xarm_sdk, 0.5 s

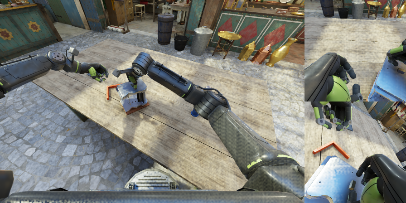R 567 118 171, 4 8 -100, 87 49 8, 20, tips 17 22 106, 17 71 107, 6 44 74, -10 41 66, -21 39 59. L 590 261 190, -17 -58 -79, -98 21 5, 4, tips 17 -33 107, 18 -61 108, 7 -43 74, -10 -40 66, -21 -39 60. Base. Head 0 50. Camera 101 3 581, 64 0 -77, 0 -100 0
right.set_servo_cartesian([567.0, 117.8, 170.9, 175.7, -2.9, 119.5])
right.set_gripper_position(179)
right.move_thumb(16.7, 21.9, 106.3)
right.move_index(16.8, 70.7, 107.3)
right.move_middle(6.3, 43.7, 74.2)
right.move_ring(-10.0, 40.5, 65.8)
right.move_little(-21.5, 39.1, 59.2)
left.set_servo_cartesian([590.1, 260.9, 190.5, 176.3, -37.3, -100.0])
left.set_gripper_position(39)
left.move_thumb(17.2, -32.8, 106.6)
left.move_index(17.9, -61.2, 108.3)
left.move_middle(6.5, -43.2, 73.8)
left.move_ring(-9.7, -40.4, 66.4)
left.move_little(-20.8, -39.1, 59.8)
base.move(0.0, 0.0, 0.0)
head.move(0.0, 50.0)

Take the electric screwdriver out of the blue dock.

right.set_servo_cartesian([567.0, 119.5, 194.9, 175.7, -2.9, 119.5])
right.set_gripper_position(172)
right.move_thumb(16.6, 22.4, 106.3)
right.move_index(16.8, 71.1, 107.3)
right.move_middle(6.3, 43.8, 74.0)
right.move_ring(-10.0, 40.4, 66.3)
right.move_little(-20.9, 38.8, 59.9)
left.set_servo_cartesian([590.0, 261.0, 190.5, 176.3, -37.2, -100.0])
left.move_thumb(17.1, -32.9, 106.6)
left.move_index(17.6, -61.2, 108.3)
left.move_middle(6.5, -43.4, 73.8)
left.move_ring(-9.8, -40.5, 65.7)
left.move_little(-20.6, -39.1, 60.0)
base.move(0.0, 0.1, 0.0)
